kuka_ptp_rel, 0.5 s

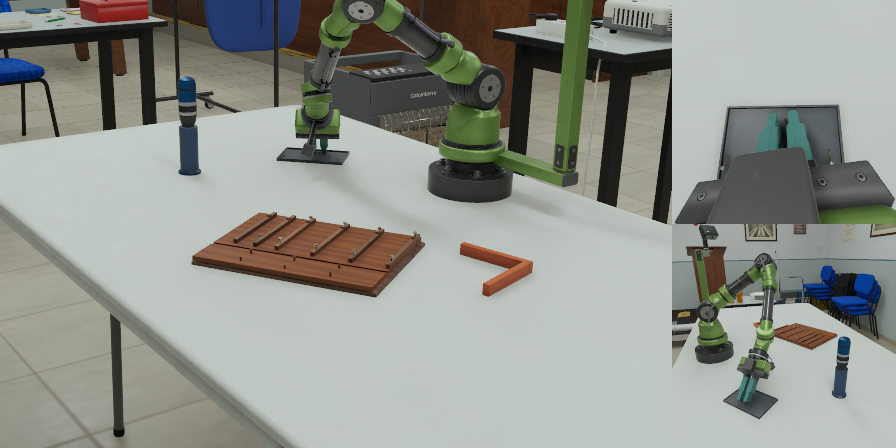R joints 3 52 -55 127 -25 14 101, 111 -377 22, -43 -57 -71, -80 60 0, 12. Camera 1341 1396 598, -55 -76 -33, -81 58 2

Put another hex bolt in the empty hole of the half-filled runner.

PTP_REL {A1 -0.14, A2 0.15, A3 -0.13, A4 0.25, A5 0.13, A6 -0.39, A7 0.22}
GRIP(0.2)
